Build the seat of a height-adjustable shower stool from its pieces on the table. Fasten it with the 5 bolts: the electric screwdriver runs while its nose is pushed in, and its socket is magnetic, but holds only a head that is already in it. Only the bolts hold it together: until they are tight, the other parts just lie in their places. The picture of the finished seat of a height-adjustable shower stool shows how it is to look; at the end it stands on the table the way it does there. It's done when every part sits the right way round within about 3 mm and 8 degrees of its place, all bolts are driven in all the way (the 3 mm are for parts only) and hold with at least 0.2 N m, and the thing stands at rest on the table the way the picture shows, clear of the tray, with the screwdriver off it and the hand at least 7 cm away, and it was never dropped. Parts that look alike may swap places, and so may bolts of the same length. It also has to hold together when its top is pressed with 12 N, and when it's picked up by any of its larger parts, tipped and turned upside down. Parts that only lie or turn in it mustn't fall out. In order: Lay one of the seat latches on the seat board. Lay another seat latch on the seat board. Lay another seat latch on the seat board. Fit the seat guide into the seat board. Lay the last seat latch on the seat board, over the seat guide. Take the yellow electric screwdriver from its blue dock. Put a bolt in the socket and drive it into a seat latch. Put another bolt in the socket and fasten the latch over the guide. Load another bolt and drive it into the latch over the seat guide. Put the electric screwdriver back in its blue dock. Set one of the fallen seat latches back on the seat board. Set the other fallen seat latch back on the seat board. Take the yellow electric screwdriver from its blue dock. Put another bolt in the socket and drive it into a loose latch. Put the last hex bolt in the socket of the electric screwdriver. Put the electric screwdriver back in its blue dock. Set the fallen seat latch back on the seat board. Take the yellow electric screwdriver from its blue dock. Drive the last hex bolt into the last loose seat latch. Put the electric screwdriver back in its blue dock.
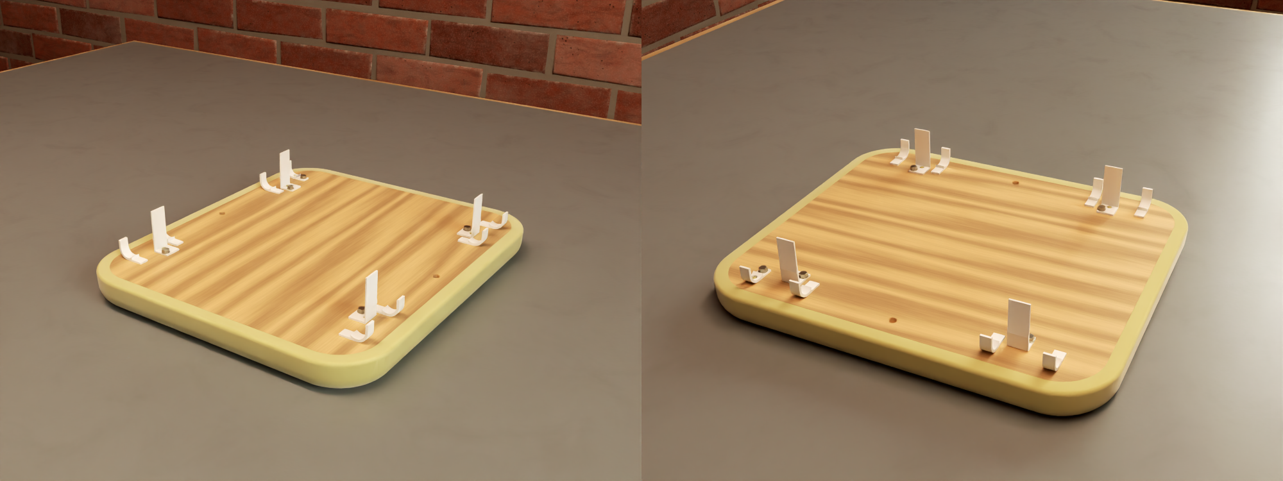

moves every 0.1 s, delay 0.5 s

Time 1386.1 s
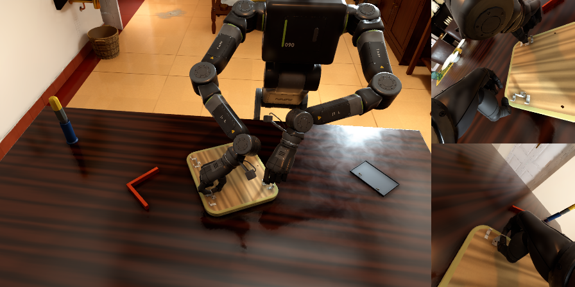C542 R494723428486599501404487474000t517539606i519551607m507545563r490543556l478542551e489657505 L548714438500600499558501581013t518473606i517433608m506457574r490459566l479461559e637655482

hold
R501500501
hold
hold
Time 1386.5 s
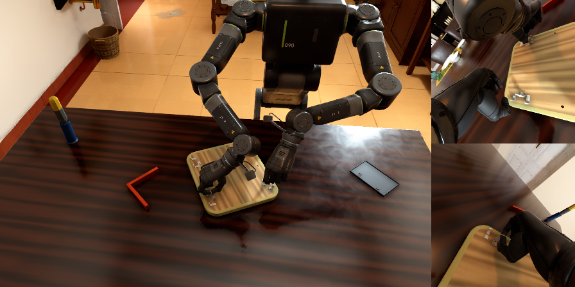C542 R494723428486599501404487474000t517539606i519551607m507545563r490543556l478542551e489656505 L548714438500600499558501581013t518473606i517433608m506457574r490459566l479461559e637655482

hold
R501500501
hold
hold
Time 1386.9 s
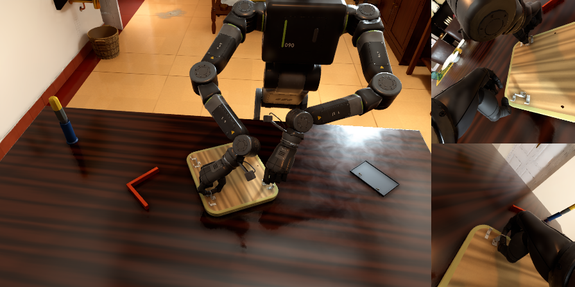C542 R494724428486599501404487474000t517539606i519551607m507545563r490543556l478542551e489656505 L548714438500600499558501581013t518473606i517433608m506457574r490459566l479461559e637655482

hold
hold
hold
hold
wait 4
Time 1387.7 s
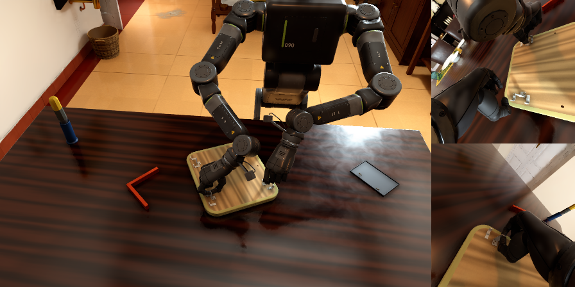C542 R494724428486599501404487474000t517539606i519551607m507545563r490543556l478542551e489657505 L548714438500600499558501581013t518473606i517433608m506457574r490459566l479461559e637655482

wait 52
Rt502510494i502491494
R501499501t502508496i502493496
Rt501504498i501497498
Rt499500500i500499500
Rt500499500i500501500
Rt500498500i500502500
Rt500498500i500502500
Rt500498500i500502500
Rm500500501
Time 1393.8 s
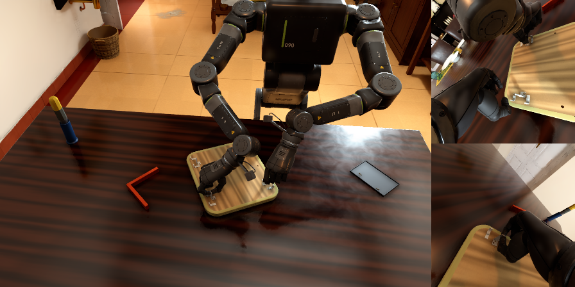C542 R494724428486599501404487474000t518539606i519551607m507545563r490543556l478542551e489657505 L548714438500600499558501581013t518473606i517433608m506457574r490459566l479461559e637655482

Rt500501500i499502500m500499505r500500503l500500503
Rt500496500i499508500m500498507r500499504l501498505
Rt500496500m500498505r500498507l500499503
Rt500497500m500498504r500499504l501498503
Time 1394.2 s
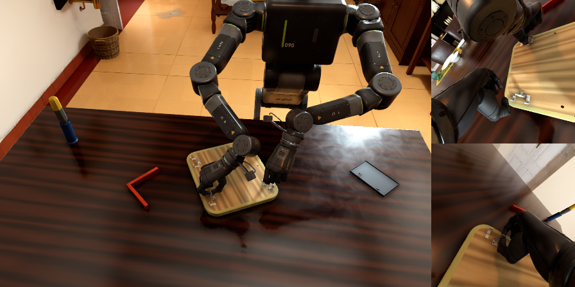C542 R494724428486599501404487474000t517536607i519553607m507545563r490543556l478542551e489657505 L548714438500600499558501581013t518473606i517433608m506457574r490459566l479461559e637655482

Rm500501505r500500503l500498503
Rr500500502
Rl500500502
Rr500500502
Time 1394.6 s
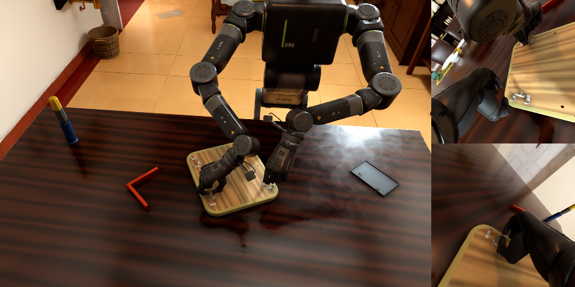C542 R494724428486599501404487474002t517534606i518559607m507543569r490542560l479540555e489657505 L548714438500600499558501581013t518473606i517433608m506457574r490459566l479461559e637655482

Rr500499501l500501501
Rr500499501
hold
hold
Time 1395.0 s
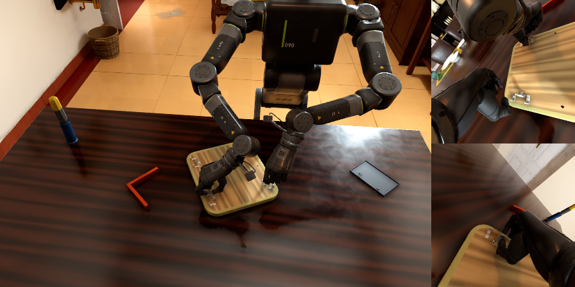C542 R494724428486599501404487474005t517532607i518562607m507544574r490541564l478539558e489657505 L548714438500600499558501581013t518473606i517433608m506457574r490459566l479461559e637655482

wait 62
R501498500
R501491500
R500483501
R494477502
R488476503
R478478504
R468484504
R466497504
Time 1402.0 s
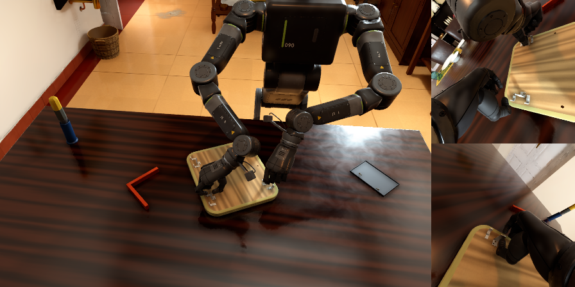C542 R494723428486599501404487474006t517532607i518562607m507544574r490540566l478539559e489656505 L548714438500600499558501581013t518473606i517433608m506457574r490459566l479461559e637655482

R470508503e490499507
R478513503
R488510502
R495506502
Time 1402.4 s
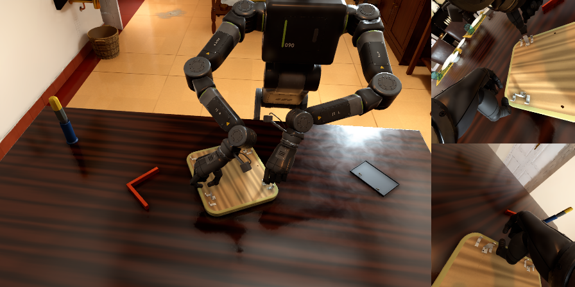C542 R488714429486599501404487474006t517532607i518562607m507544574r490540566l478539559e483652507 L548714438500600499558501581013t518473606i517433608m506457574r490459566l479461559e637655482

hold
hold
hold
hold
